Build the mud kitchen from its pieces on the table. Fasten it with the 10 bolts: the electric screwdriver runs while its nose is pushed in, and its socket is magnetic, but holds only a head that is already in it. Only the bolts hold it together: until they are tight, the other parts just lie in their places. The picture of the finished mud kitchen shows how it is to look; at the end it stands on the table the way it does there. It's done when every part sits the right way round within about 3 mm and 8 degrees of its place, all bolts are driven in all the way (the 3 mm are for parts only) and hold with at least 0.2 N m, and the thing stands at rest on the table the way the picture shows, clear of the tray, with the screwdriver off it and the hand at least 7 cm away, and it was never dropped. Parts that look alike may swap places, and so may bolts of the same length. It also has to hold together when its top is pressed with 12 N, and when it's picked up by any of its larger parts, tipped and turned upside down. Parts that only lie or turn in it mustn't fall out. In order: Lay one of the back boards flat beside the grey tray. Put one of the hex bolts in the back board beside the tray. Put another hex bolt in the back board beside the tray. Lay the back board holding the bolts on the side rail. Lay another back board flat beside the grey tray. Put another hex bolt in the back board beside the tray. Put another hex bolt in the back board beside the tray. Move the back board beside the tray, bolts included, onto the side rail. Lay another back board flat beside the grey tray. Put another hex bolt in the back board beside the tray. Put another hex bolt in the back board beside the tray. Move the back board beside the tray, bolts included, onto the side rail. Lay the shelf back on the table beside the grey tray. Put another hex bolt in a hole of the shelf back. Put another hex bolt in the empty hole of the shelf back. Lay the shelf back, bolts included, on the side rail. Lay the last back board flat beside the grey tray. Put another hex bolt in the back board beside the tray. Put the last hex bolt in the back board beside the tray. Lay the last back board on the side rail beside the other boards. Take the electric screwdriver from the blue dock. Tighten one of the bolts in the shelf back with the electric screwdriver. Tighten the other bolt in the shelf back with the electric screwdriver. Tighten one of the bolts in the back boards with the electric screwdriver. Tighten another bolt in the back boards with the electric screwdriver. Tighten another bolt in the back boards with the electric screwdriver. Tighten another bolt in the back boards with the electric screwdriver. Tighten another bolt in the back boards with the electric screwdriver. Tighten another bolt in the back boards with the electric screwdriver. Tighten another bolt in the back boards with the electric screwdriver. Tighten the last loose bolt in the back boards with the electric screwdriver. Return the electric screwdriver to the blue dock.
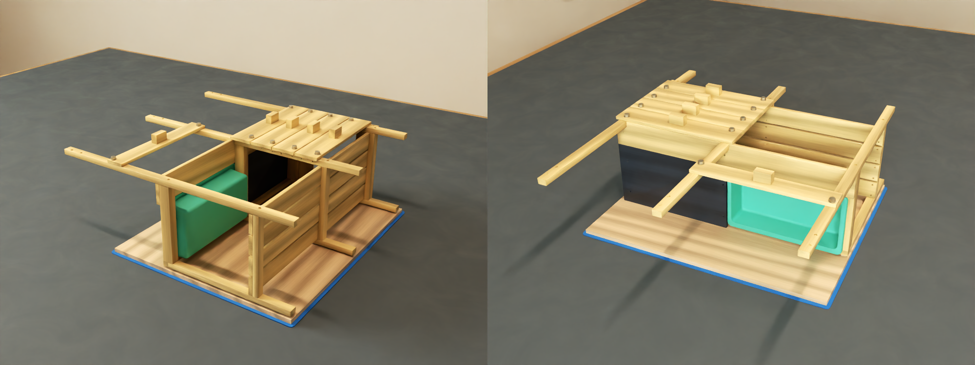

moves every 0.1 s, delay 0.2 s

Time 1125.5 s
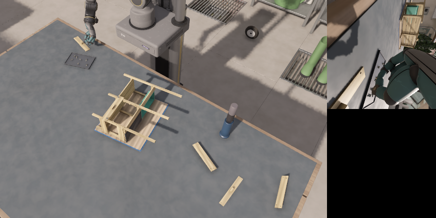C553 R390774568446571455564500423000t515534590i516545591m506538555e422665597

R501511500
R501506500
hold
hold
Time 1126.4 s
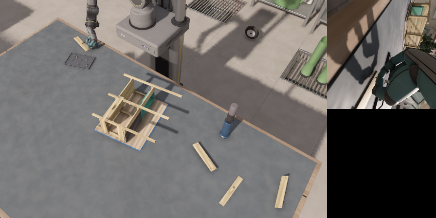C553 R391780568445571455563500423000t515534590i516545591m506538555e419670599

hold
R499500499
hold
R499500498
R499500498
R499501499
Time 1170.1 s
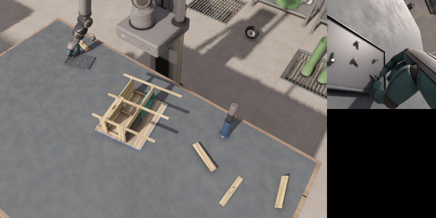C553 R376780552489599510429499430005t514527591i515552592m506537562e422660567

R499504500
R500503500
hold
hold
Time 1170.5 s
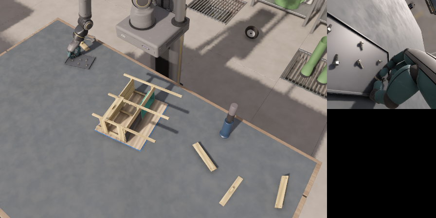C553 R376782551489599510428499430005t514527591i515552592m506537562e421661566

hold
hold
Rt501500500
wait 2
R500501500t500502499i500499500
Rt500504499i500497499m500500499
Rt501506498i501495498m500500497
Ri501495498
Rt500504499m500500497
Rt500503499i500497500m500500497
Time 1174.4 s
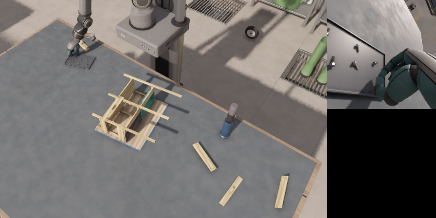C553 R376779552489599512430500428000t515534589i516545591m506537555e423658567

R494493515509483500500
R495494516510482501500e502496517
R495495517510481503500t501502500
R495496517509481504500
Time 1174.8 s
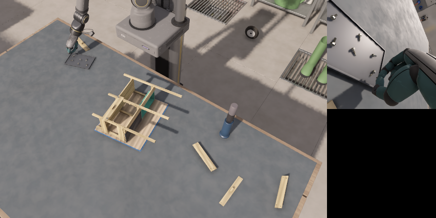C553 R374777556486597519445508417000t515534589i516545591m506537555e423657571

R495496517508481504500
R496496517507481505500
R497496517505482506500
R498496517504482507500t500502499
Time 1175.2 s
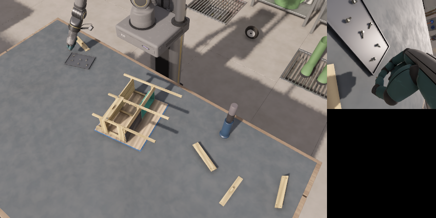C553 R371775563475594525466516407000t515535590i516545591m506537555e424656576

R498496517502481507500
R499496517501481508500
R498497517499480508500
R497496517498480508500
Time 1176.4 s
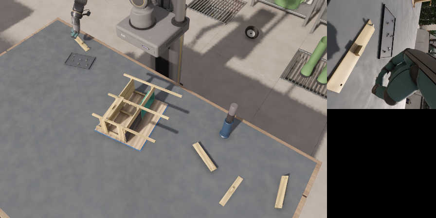C553 R368770580442581490530509405000t515535590i516545591m506537555e421662589

R499498515492482505500
R499498514492482504500
R499498512494485503500
R499499509496490502500
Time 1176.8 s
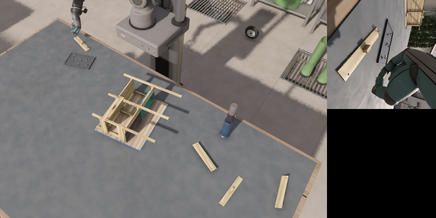C553 R367769585443574466554502416000t515535590i516545591m506537555e418669595

R499499505498495501500
R500500501499498501500
hold
R500500499
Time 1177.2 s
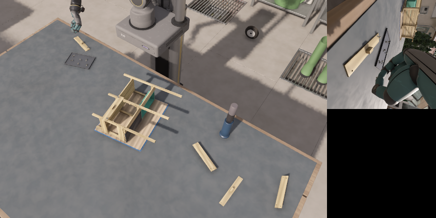C553 R367769588446571455564499423000t515535590i516545591m506537555e417675598

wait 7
R500501499
R500504500
R499510500
R499516501
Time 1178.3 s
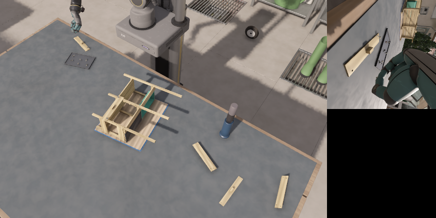C553 R367769588446571455564500423000t515535590i516545591m506537555e417675599

R500520501
R501521502
R501518502
R500514501
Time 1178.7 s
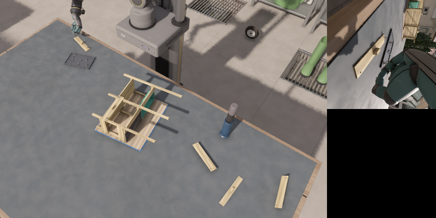C553 R367774589446571454564499423000t515535590i516545591m506537555e415679599

R500508500
Re501502504
hold
hold
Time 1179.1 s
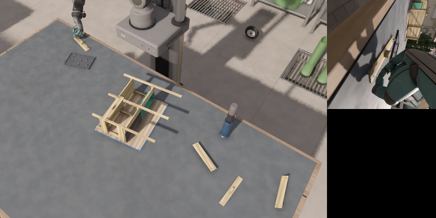C553 R367779589446571455564500423000t515535590i516545591m506537555e414684600

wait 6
R500500499
R500501498
hold
R500502497
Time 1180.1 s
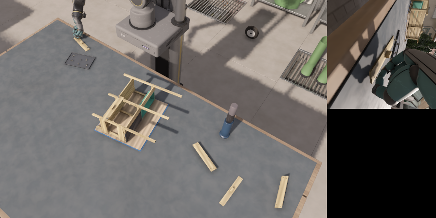C553 R367780589446571455564500423000t515535590i516545591m506537555e415684601

hold
R500501498
R500501498
R500500497
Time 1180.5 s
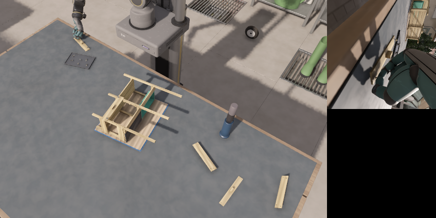C553 R367780588446571455564500423000t515535590i516545591m506537555e415684601

R500500497
hold
R500500498
R500500499
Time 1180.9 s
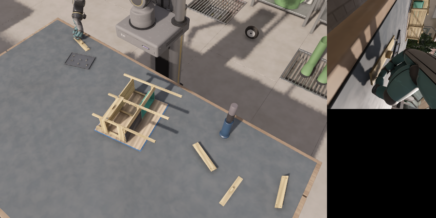C553 R367781588446571455564500423000t515535590i516545591m506537555e415684601

hold
R500500500
R500501501
hold
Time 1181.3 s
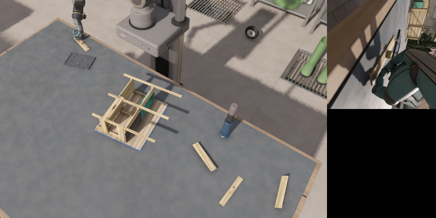C553 R367781588446571455564500423000t515535590i516545591m506537555e415684601

hold
hold
R500500499
R500500498
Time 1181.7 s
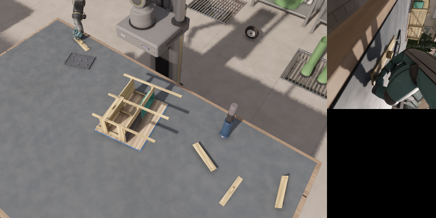C553 R367781588446571455564500423000t515535590i516545591m506537555e415685601

hold
hold
hold
hold
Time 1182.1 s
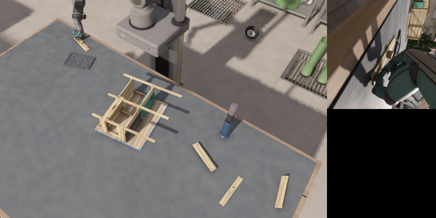C553 R367781588446571455564500423000t515535590i516545591m506537555e414685601

hold
hold
hold
R499500500
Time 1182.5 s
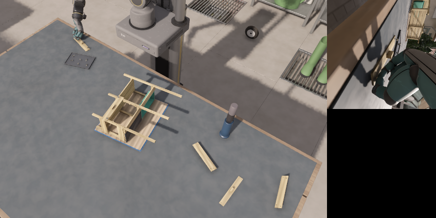C553 R367781588446571455564500423000t515535590i516545591m506537555e415685601

R499500501
hold
hold
R499500499
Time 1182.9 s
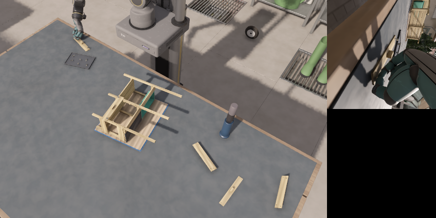C553 R367781588446571455564500423000t515535590i516545591m506537555e414685601

R499500499499500502500
R499499499496500506500
R501499499493500509500
R501500499491500511500
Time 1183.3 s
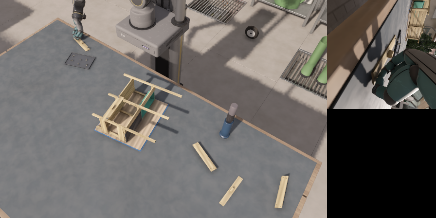C553 R367781588445569454564500423000t515535590i516545591m506537555e415685601

R502500500490500512500
R502501500490500512500
R501500501491500512500
R501501501491500512500
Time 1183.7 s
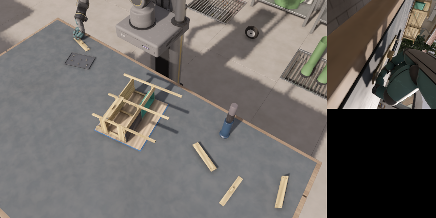C553 R367780588436556447564500423000t515535590i516545591m506537555e416688605

R501500501492500510500
hold
R500500500
hold
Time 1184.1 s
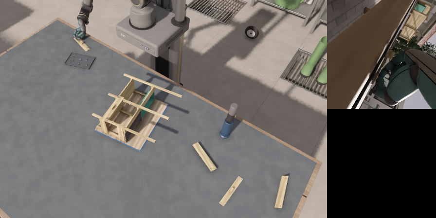C553 R368780588430540441564500423000t515535590i516545591m506537555e418693610

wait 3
R499500499
Ri500499500
Rt500501500i500499500
R500500499t500499500i500501500
Rt500498500i500502500
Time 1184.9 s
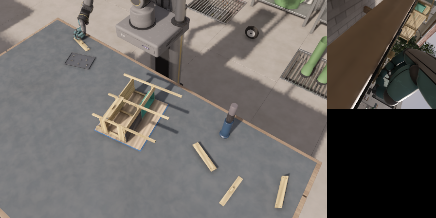C553 R367780588429539441564500423000t515535590i516545591m506537555e418694611

Rt500497500i500503500
hold
hold
hold
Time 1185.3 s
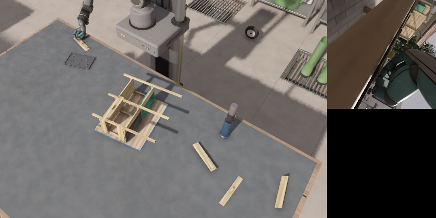C553 R367780588429539441564500423000t515533590i516547591m506538555e418694611

hold
hold
Rt500496500i499504500m500500501
Rt500495500m500499503
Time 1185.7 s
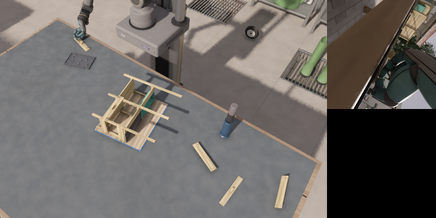C553 R367780588429539441564500423000t515532590i516548591m506538555e418694611

Rm500499504
Rm499500505
R500499500t500498500i500501500m499500504
R501497501499500502500t500499501m500500502
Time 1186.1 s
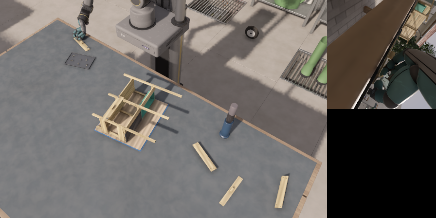C553 R367780588429539441564500423004t515528590i515552591m506537558e418694611

R502495502497500504500m500500501
R503494502497500505500m500500501
R502492502499500502500
R500489500503500496500
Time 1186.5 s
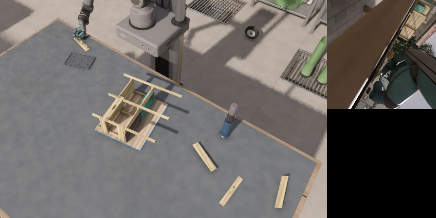C553 R368779589429537441564500423006t515526590i515553591m505537561e418694611

R499486499507500490500
R498485498510500487500
R498485498511500486500
R497485497511500486500
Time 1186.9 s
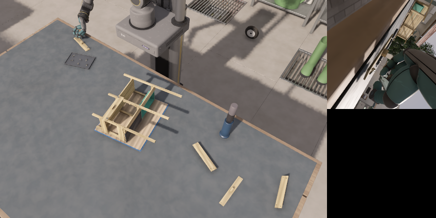C553 R368777589429538441564500423006t515526591i515553591m505536562e418690610

R497485497511500486500
R498485496511500486500
R498487497510500488500
R499492497506500492500
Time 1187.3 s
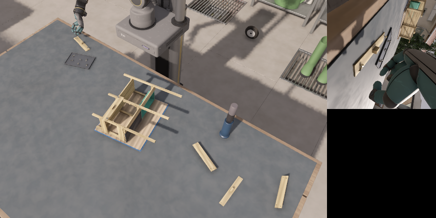C553 R368772589437558448564500423006t515526591i515553591m505536562e417679603

hold
R500499499
Re502500504
hold
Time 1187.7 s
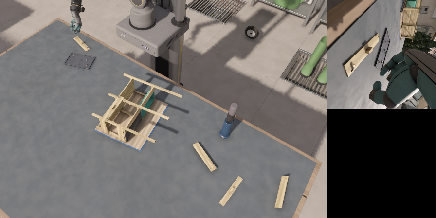C553 R367768588446571455563500423006t515526591i515553591m505536562e417675599

hold
hold
hold
hold
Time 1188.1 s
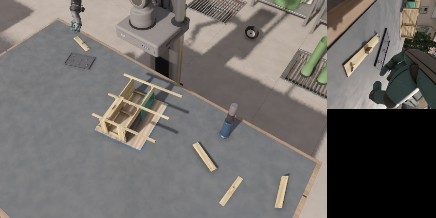C553 R367768588446571455564499423006t515526591i515553591m505536562e417675599

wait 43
R500499500
R500494500i500499500
R500487500t500501500
R500482499t500502499i500498499
R499481499t500505498i500496498m500500498
R499486499t500500499i500499500m500500501
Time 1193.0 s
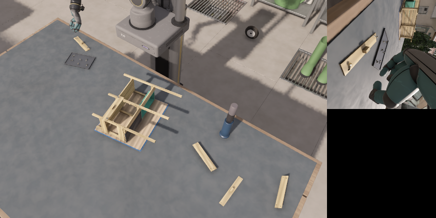C553 R367765588446571455563500423005t515527591i515553591m505536562e418673599

Rt500499500m500500501
hold
Rt500499501
hold
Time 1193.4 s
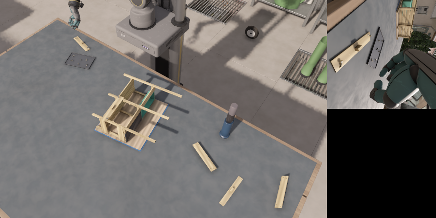C553 R367761588446571455563500423004t515528590i515551591m505536563e419670598

hold
R500500498500501499500
R498503495501506496500
R494508489502513490500e496499488
R491513484502522484500e493498479
R490518480503532478500e491497470
R491521479504541474500e492495463
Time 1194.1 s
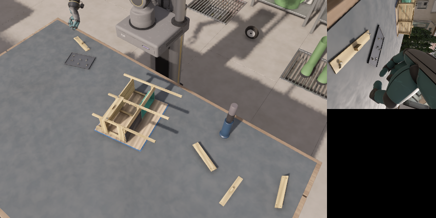C553 R366762587446574459558497418004t515527591i515551591m505536563e419669597

R492522481504550471500e494494457
R495521486503559469500e497493451
R499517492502567470500e501492447
R503512500501573474500e506492445
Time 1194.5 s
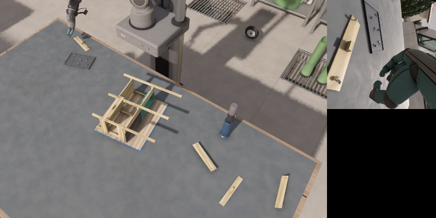C553 R363771581460591487511490401004t515527591i515551591m505536563e416668584

R507506507499578479500e512491445
R510499514497580486500e516492447
R514492518495579492500e520492450
R516486520494574499500e522492455
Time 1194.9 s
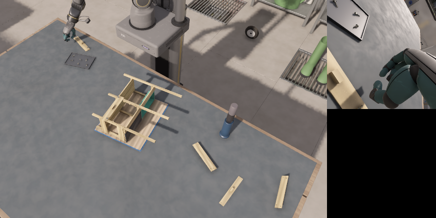C553 R365776581494599509428503430004t515527591i515551591m505536563e418666565

R518483520494568504500e523493460
R518482519495559507500e523494467
R517484516495549508500e520496473
R515487513496537507500
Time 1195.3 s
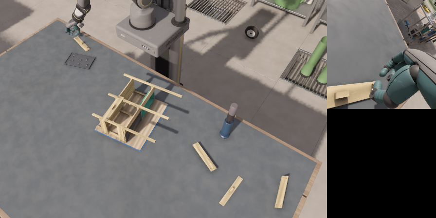C553 R371773587506600501400506507004t515527591i515551591m505536563e426663549

R510491508498523505500
R505496504499511502500
R501499501500504501500
hold
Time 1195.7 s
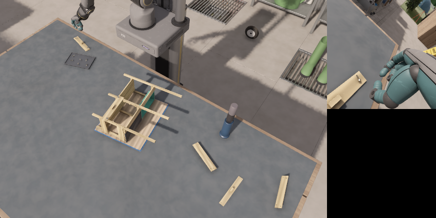C553 R377767592495600493423500564004t515527591i515551591m505536563e432661542

hold
hold
hold
R500504500
